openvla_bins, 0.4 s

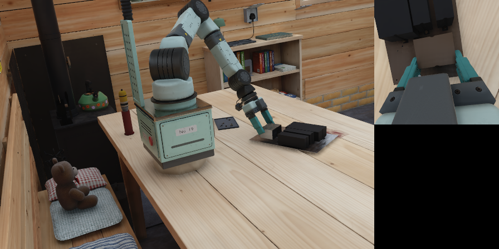R 322 14 1609, 48 88 -6, -66 31 -68, 72. Camera 622, -11 -94 -33

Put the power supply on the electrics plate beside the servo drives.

129 133 130 128 128 128 169
